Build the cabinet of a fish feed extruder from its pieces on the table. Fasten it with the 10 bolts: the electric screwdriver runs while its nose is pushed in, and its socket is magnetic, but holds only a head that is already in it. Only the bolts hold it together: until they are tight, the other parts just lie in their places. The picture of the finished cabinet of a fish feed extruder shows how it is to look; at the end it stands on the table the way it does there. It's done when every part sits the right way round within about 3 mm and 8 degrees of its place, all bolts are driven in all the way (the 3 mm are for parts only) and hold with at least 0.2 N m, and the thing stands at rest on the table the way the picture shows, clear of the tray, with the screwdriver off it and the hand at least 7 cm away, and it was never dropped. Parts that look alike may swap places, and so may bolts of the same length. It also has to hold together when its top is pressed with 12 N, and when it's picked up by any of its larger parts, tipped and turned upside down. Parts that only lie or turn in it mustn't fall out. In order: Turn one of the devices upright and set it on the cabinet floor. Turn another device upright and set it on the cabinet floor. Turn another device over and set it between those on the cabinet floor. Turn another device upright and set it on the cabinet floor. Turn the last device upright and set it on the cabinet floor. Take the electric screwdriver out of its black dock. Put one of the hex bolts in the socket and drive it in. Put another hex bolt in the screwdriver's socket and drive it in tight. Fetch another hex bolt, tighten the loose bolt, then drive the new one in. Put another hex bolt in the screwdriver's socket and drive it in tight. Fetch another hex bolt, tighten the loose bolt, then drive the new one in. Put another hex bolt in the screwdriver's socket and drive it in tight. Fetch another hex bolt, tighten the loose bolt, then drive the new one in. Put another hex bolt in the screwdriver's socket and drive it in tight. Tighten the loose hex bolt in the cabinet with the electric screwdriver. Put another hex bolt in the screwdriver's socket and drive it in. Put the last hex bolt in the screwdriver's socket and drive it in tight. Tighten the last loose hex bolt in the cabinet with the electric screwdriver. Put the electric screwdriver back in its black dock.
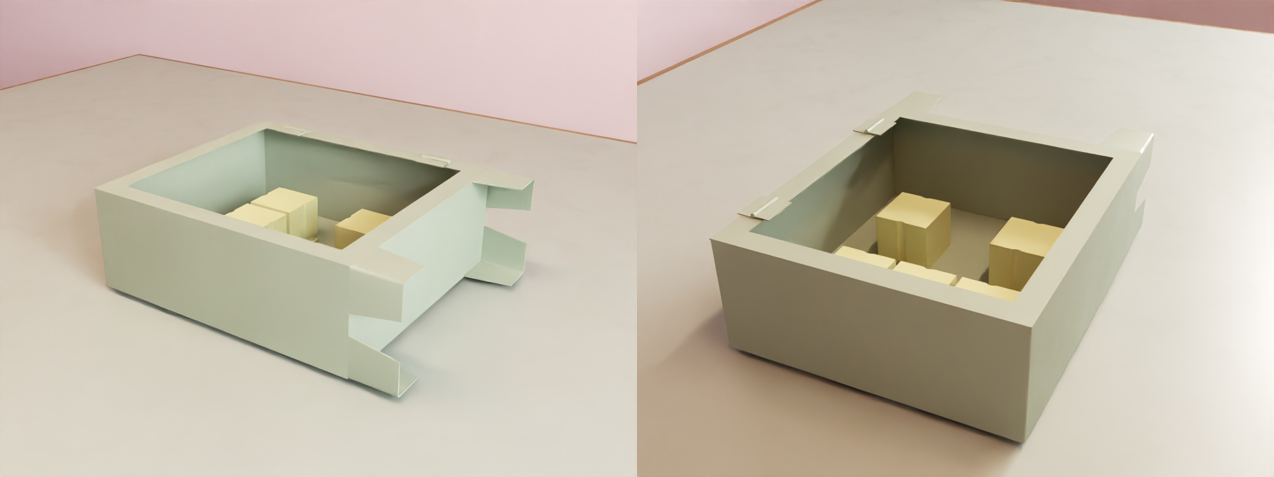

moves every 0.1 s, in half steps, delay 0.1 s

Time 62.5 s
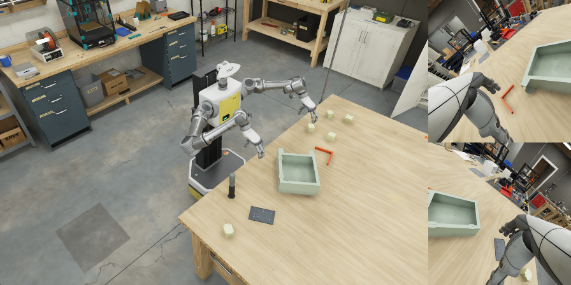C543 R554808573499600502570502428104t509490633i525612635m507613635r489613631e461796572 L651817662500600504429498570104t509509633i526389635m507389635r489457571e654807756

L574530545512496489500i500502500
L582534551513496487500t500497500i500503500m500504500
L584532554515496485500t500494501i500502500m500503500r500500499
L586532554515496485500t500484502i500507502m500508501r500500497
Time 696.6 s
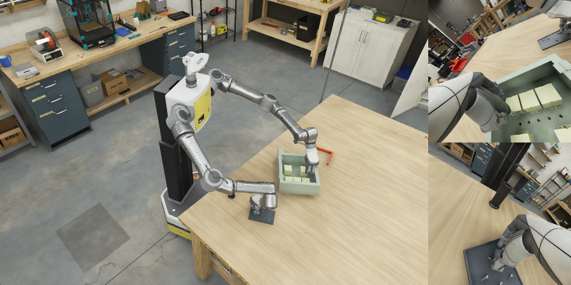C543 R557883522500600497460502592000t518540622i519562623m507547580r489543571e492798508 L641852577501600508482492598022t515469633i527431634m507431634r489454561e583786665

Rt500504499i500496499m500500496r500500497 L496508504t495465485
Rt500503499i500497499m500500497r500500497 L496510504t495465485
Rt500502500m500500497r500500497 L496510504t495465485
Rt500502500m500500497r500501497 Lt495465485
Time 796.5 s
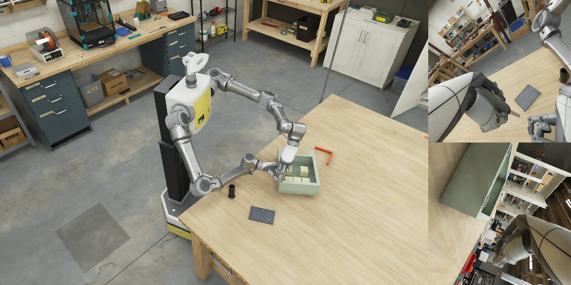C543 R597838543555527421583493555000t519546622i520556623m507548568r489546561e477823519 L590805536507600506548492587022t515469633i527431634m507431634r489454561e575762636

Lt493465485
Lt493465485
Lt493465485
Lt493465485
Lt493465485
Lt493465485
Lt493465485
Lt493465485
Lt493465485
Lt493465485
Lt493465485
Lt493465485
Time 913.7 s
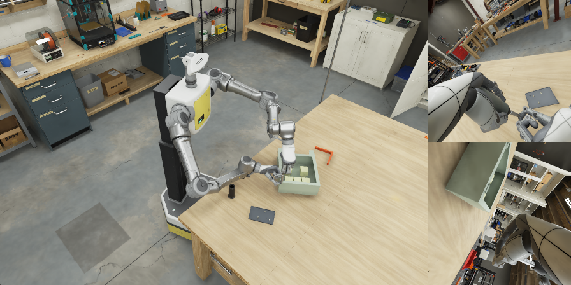C543 R592834533555527421583493555000t519545622i520556623m507548569r489546561e474811508 L590804534502600509493491599021t516469633i527432634m507431634r489454561e578766642

Lt493466486
R496496506 Lt493466486
R494496504 Lt493466486
R494496502 L498496504t493466486
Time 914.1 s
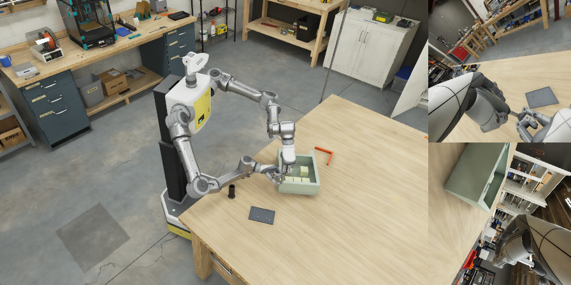C543 R593834534555527421583493555000t519545622i520556623m507548569r489546561e474812508 L590804534502600509493491599021t515469633i526432634m506431634r489454561e578766642

R498496500 Lt493466486
R502496500 Lt493466486
R504496502 Lt493466486
Lt493466486
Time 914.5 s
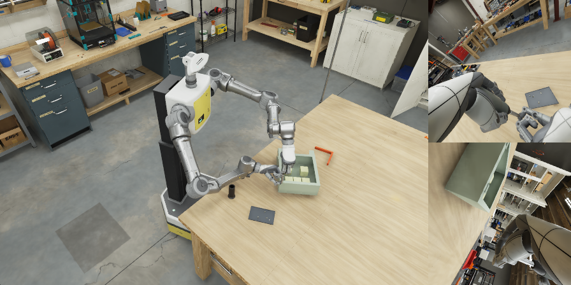C543 R592834534555527421583493555000t519545622i520557623m507548569r489546561e474811508 L590804534502600509493491599021t516469633i526431634m506431634r489454561e578766642

R498496506 Lt493466486
R496496506 Lt493466486
R494496504 Lt493466486
R496496502 Lt493466486
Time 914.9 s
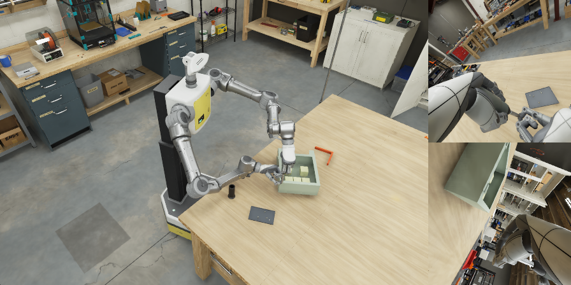C543 R593834534555527421583493555000t519545622i520557623m507548569r489546561e474812508 L590804534502600509493491599021t515469633i526432634m506431634r489454561e578766642

R498496500 Lt493466486
Lt493466486
R500496504 Lt493466486
Lt493466486
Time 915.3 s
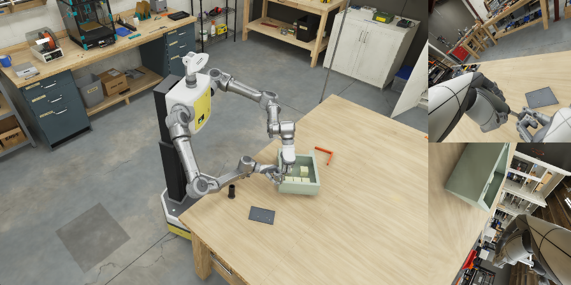C543 R592834534555527421583493555000t519545622i520557623m507548569r489546561e474811508 L590804534502600509493491599021t516469633i526431634m506431634r489454561e578766642

Lt493466486
Lt493466486
Lt493466486
R498502502 Lt493466486m500517492
R498508502 Lt493466486
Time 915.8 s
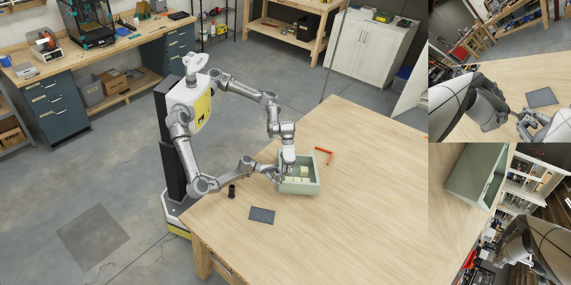C543 R593834534555527421583493555000t519545622i520557623m507548569r489546561e474812508 L590804534502600509493491599021t515469633i526432634m506431634r489454561e578766642

R496516502 Lt493466486
R498518502 Lt493466486
R498512504 Lt493466486
R500504504t500503498i500497499 Lt493466486
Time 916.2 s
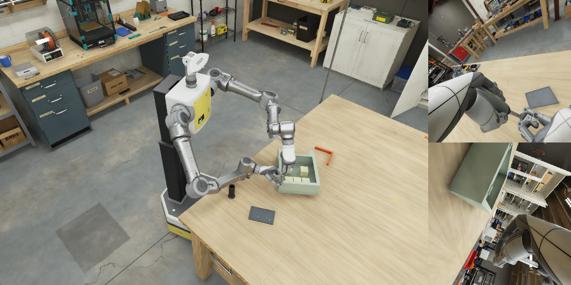C543 R592837534555527421583493555000t519546622i520555622m507548569r489546561e473813509 L590805534502600509493491599022t515469633i526431634m507431634r489454561e578767642

Lt493466486
R498496502 Lt493466486
Rt500504499 Lt493466486
Rt500504499 Lt493466486
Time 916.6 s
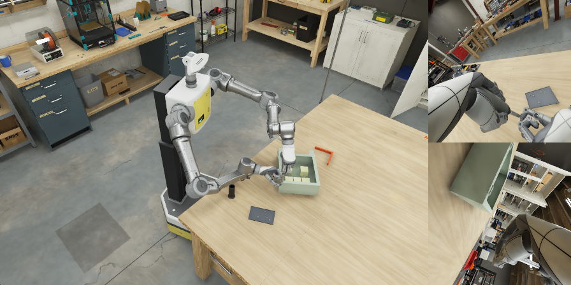C543 R592837534555527421583493555000t519545621i520555622m507548569r489546561e473813509 L590805534502600509493491599022t515469633i526431634m507431634r489454561e578766642

Rt500504499 Lt493466486
Lt493466486
Lt493466486
Rt500504498 Lt493466486
R500498506t500504498 Lt493466486
R505500516t500504498 Lt493466486
R511502526 Lt493466486
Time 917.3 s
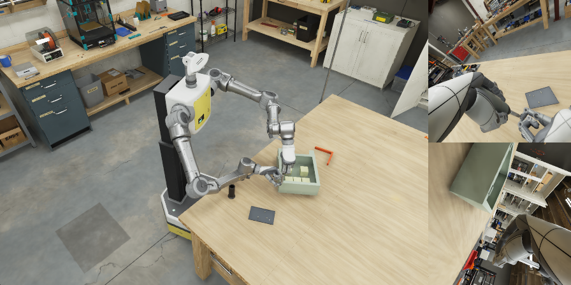C543 R592837534555527421583493555000t519546622i520555622m507548569r489546561e473813509 L590805534502600509493491599022t515469633i526431634m507431634r489454561e578766642

R515502537 Lt493466486
R516502539 Lt493466486
R517502537 Lt493466486i497515495
R511502528 Lt493466486
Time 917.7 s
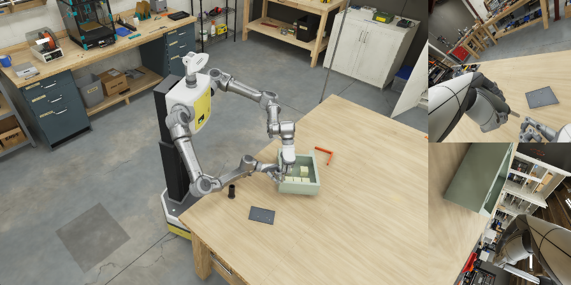C543 R596838541555527421583493555000t519546622i520555622m507548569r489546561e477816513 L590805534502600509493491599022t515469633i527431634m507431634r489454561e578766642

Lt493466486
Lt493466486
Lt493466486
R500496504 Lt493466486
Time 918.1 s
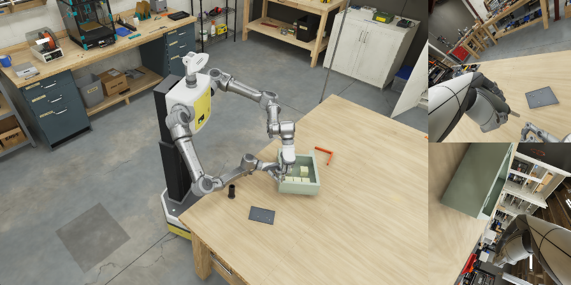C543 R597839543555527421583493555000t519546622i520555622m507548569r489546561e479818515 L590805534502600509493491599022t515469633i527432634m507431634r489454561e578766642

Lt493466486
Lt493466486
R498498502 Lt493466486
Lt493466486
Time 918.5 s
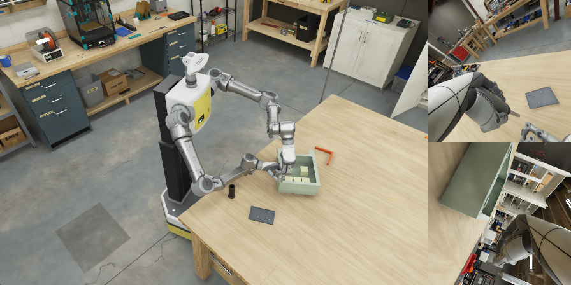C543 R597839543555527421583493555000t519546622i520555622m507548569r489546561e480818515 L590805534502600509493491599022t515469633i527432634m507431634r489454561e578766642

Lt493466486
Lt493466486
Lt493466486
Lt493466486
Lt493466486
Lt493466486
Lt493466486
Lt493466486
Lt493466486
Lt493466486
Lt493466486
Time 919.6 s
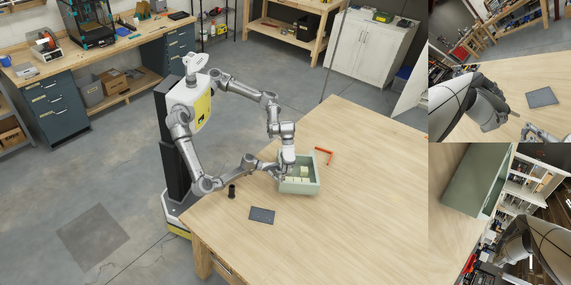C543 R597839543555527421583493555000t519546622i520555622m507548569r489546561e480818515 L590805534502600509493491599022t515469633i527432634m507431634r489454561e578766642

Lt493466486
Lt493466486
Lt493466486
Lt493466486
Lt493466486
Lt493466486
Lt493466486
Lt493466486
Lt494466486
Lt494466486
Lt494466486
Lt494466486
Lt494466486
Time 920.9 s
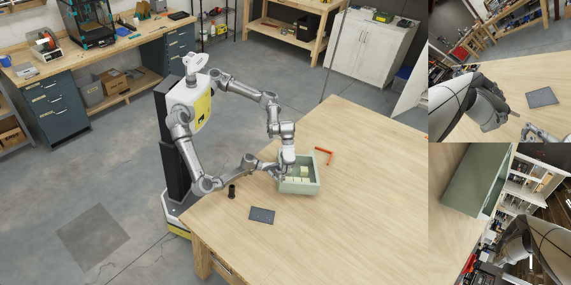C543 R597839543555527421583493555000t519546622i520555622m507548569r489546561e480818515 L590805534502600509493491599022t515469633i527431634m507431634r489454561e578766642

Lt494466486
Lt494466486
Lt494466486
Lt494466486
Lt494466486
Lt494466486
Lt494466486
Lt494466486
Lt494466486
Lt494466486
Lt494466486
Lt494466486
Lt494466486
Lt494466486
Lt494466486
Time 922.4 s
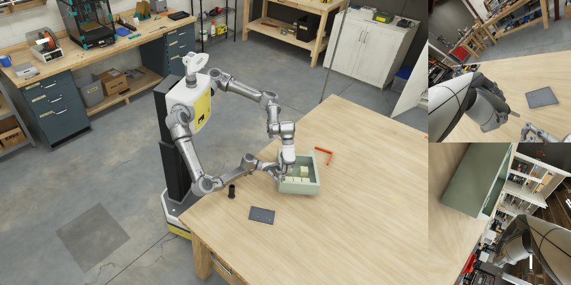C543 R597839543555527421583493555000t519546622i520555622m507548569r489546561e480818515 L590805534502600509493491599022t515469633i527431634m507431634r489454561e578766642

Lt494466486
Lt494466486
Lt494466486
Lt494466486
Lt494466486
Lt494466486
Lt494466486
Lt494466486
Lt494466486
Lt494466486
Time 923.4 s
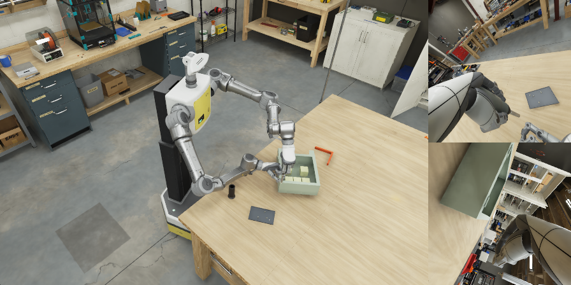C543 R597839543555527421583493555000t519546622i520555622m507548569r489546561e480818515 L590805534502600509493491599022t515469633i527431634m507431634r489454561e578766642

Lt494466486
Lt494466486
Lt494466486
Lt494466486
Lt494466486
Lt494466486
Lt494466486
Lt494466486
Lt494466486
Lt494466486m499517491
Lt494466486
Lt494466486
Lt494466486
Lt494466486
Lt494466486
Lt494466486
Lt494466486
Lt494466486
Lt494466486
Lt494466486
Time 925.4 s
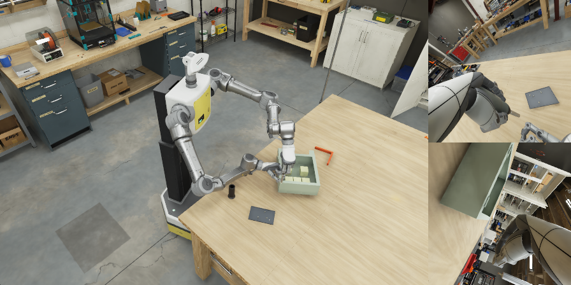C543 R597839543555527421583493555000t519546622i520555622m507548569r489546561e480818515 L590805534502600509493491599022t515469633i527431634m508430634r489454561e578766642

Lt494466486
Lt494466486
Lt495466486
Lt495466486
Lt495466486
Lt495466486
Lt495466486
Lt495466486
Lt495466486
Lt495466486
Lt495466486
Lt495466486
Lt495466486
Lt495466486m498518491
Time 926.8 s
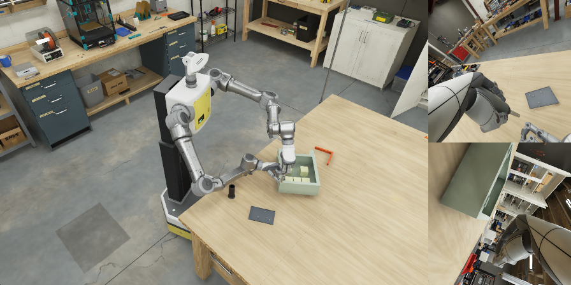C543 R597839543555527421583493555000t519546622i520555622m507548569r489546561e480818515 L590805534502600509493491599022t515469633i527431634m508430634r489454561e578766642

Lt495466486
Lt495466486
Lt495466487
Lt495467487
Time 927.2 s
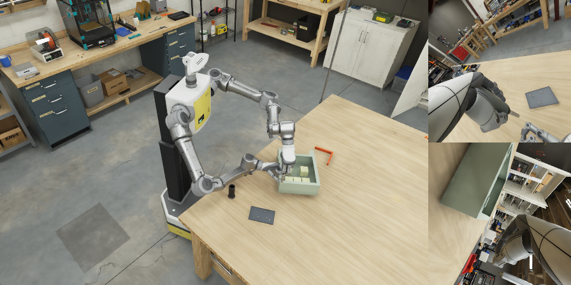C543 R597839543555527421583493555000t519546622i520555622m507548569r489546561e480818515 L590805534502600509493491599021t516469633i527432634m506431634r489454561e578766642

Lt495466486
Lt495466486
Lt495466486
Lt495466486
Lt495466486
Lt495466486
Lt494466486
Lt494466486
Lt494466486
Lt494466486
Lt494466486
Lt494466486
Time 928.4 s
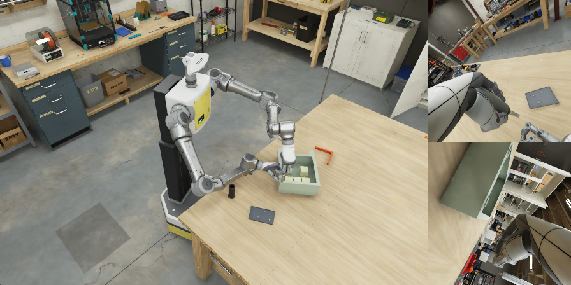C543 R597839543555527421583493555000t519546622i520555622m507548569r489546561e480818515 L590805534502600509493491599021t515469633i527432634m506431634r489454561e578766642

Lt494466486
Lt494466486
Lt494466486
Lt494466486
Lt494466486
Lt494466486
Lt494466486
Lt494466486
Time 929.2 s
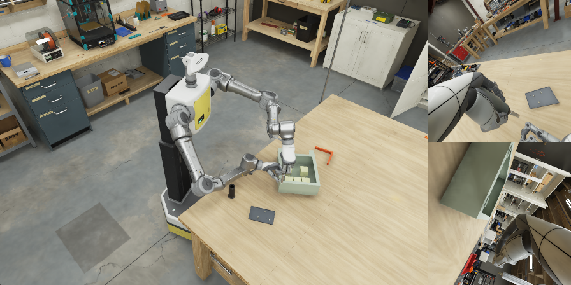C543 R597839543555527421583493555000t519546622i520555622m507548569r489546561e480818515 L590805534502600509493491599021t515469633i527432634m506431634r489454561e578766642

Lt494467486
Lt494467486
R500498498498502502500 L498490504t494466486
R500502488496504506500 L498480504t494466486
R503506470493508514500t500503499r500500501e516478491 L498464504t494466486
R504508450491512524500t500504498 L498448506t494466486
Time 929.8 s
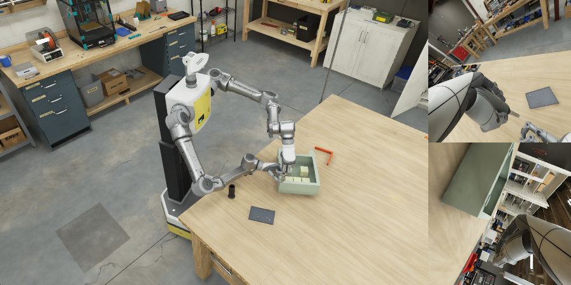C543 R597839542553527420584495554000t519546622i520555622m507548569r489546561e480817515 L590803534502600509493491599021t515469633i527432634m506431634r489454561e578766642

R505512432489514534500t500503499m500500501 L502440510t494466486
R505516418486516541500t500504498 L505442516t494466486
R502518410486516549500t500503499m500500502r500500501 L513458527t494466486
R496520410490516554500t500501500i500500501m500500502r500498504 L518482541t494466486
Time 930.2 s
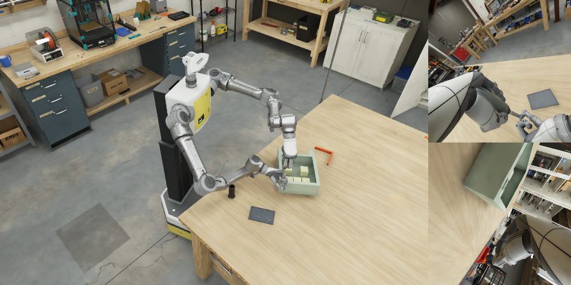C543 R598842528539530413587518545000t519546622i520555622m507548569r489546562e484810512 L590793535502600509493491599021t515469633i527432634m506431634r489454561e579760642

R486520413494514556500t499496500i499505501m499499508r500499506 L528510555t493466486
R477518419496510558500t499498500i499503501m499499505r500499506e533440483 L535534570t493466486
R469518427502506558500t499496500i499504500r500499506 L541548580t493466486
R463518434508504558500t500499500i500501500m500500502 L541554584t493466486
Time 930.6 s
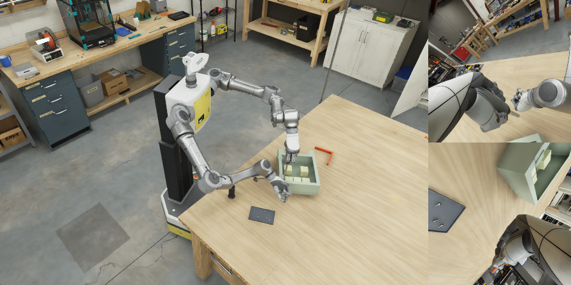C543 R595848509518535408577554535000t518543622i519559623m507547576r489544568e490798508 L596794545502600509493491599021t515469633i527432634m506431634r489454561e584763652

R460520446514502559500t500497500i500503500 L541554584t493466486e517536573
R460520456518498557500t500499500i500501500m500500502 L541556584t493466486
R457520468524494553500t500498500i500502500m500500502 L541554586t493466486
R457520480530492549500m500500502 L537556584t493466486
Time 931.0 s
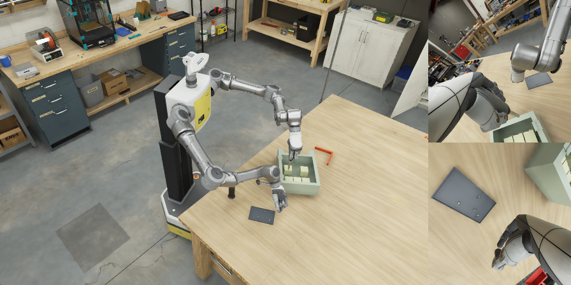C543 R587854496501545411549578540000t518541622i519561623m507547578r489543572e494788506 L605806562502600509493491599021t515469633i527432634m506431634r489454561e588771668

R458518492534488545500t500498500m500500502 L533556575t493466486
R462518504540486542500 L526560561t493466486
R467518517545484534500i499501500 L516562545t493466486
R471520527549482528500t500499500 L511564528t493466486
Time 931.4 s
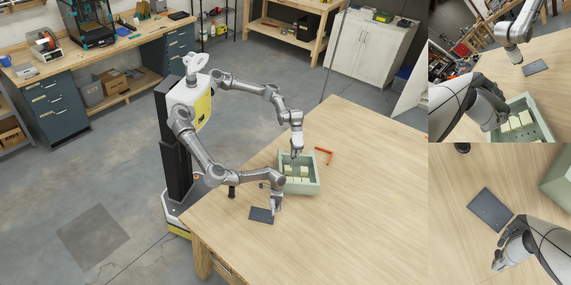C543 R578859494491563423518577561000t518539622i519563624m507547580r489543572e497784505 L612819577502600509493491599021t515469633i527432634m506431634r489454561e588779682

R477520535551480522500 L505566516t493466486
R482520539553480516500t500499500 L500566508t493466486
R490520546554480508500i500501500 L498562504t493466486
R496520552556480500500 L496558504t493466486e490526494
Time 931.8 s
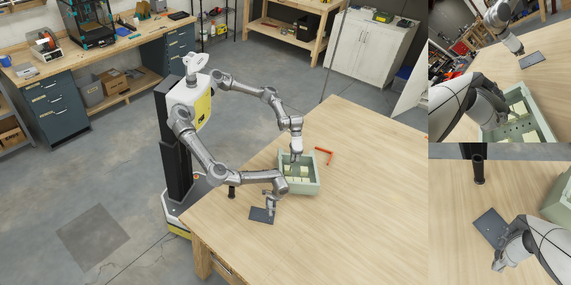C543 R574865501488584447496553585001t518538622i519563624m507547580r489543572e499785508 L614833581502600509493491599021t515469633i527432634m506431634r489454561e586786686

R500522554554482496500t500499500 L496550504t493466486
R506524552548484492500 L496538504500500500500t493466486
R506528546540486492500 L496528502t493466486
R506528538530490491500 L498518500t493466486
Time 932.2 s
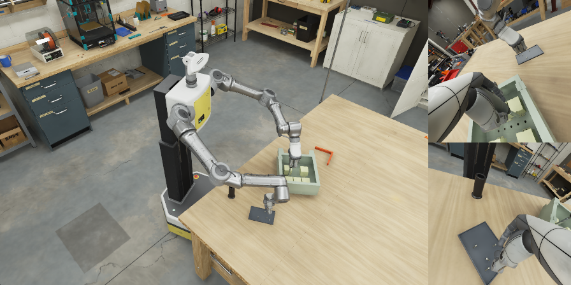C543 R574870513495598481484518597002t517537622i519564624m507547580r489543572e502790512 L614845582502600509493491599021t516469633i527432634m506431634r489454561e584791685

R505524526520494495500 L498508500t493466486
R499518514510498496500 L498500502t493466486
R498510506 Lt493466486
Lt493466486
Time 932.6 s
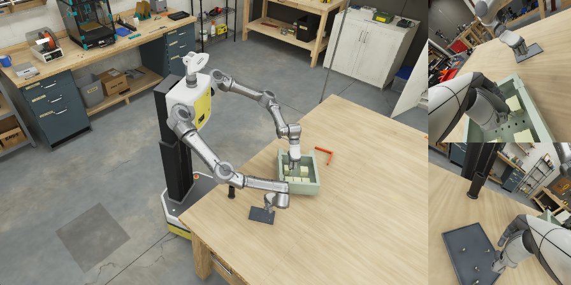C543 R576875519499600497479502598002t517537622i519564624m507547580r489543572e507794518 L614848581502600509494491599021t516469633i527432634m506431634r489454561e583793685

R496498502 Lt493466486
Lt493466486
Lt493466486
Lt493466486
R496496504 Lt493466486
Lt493466486
Lt493466486
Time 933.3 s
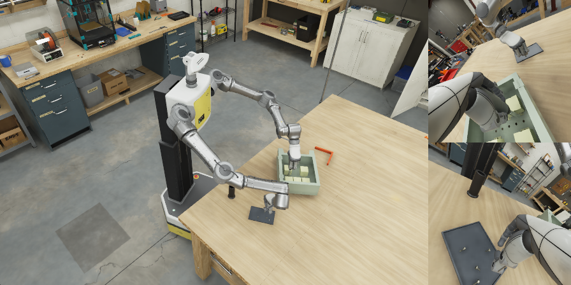C543 R576876519500600497480503598002t517537622i519564624m507547580r489543572e507795519 L614848581502600509494491599021t516469633i527432634m506431634r489454561e583793685

Lt493466486
Lt493466486
Lt493466486
Lt493466486
Lt493466486
Lt493466486
Lt493466486
Lt493466486
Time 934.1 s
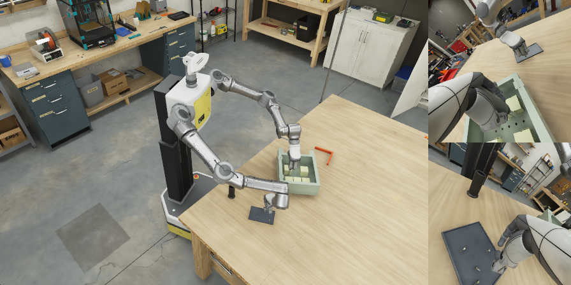C543 R576876519500600497480503598002t517537622i519564624m507547580r489543572e507795519 L614848581502600509494491599021t516469633i527432634m506431634r489454561e583793685

Lt493466486
Lt493466486
Lt493466486
Lt493466486
Lt493466486
Lt493466486
Lt493466486
Lt493466486
Lt493466486
Lt493466486
Lt493466486
Lt493466486
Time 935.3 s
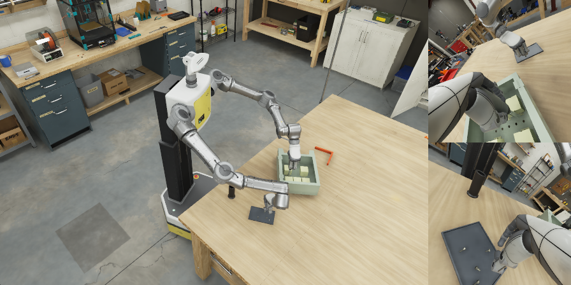C543 R576876519500600497480503598002t517537622i519564624m507547580r489543572e507795519 L614848581502600509494491599021t516469633i527432634m506431634r489454561e583793685

Lt493466486
Lt493466485
Lt493466485
Lt493466485
Lt493466486
Lt493466486
Lt493466486
Lt493466485
Lt493466485
Lt493466485
Lt493466485
Lt493466485
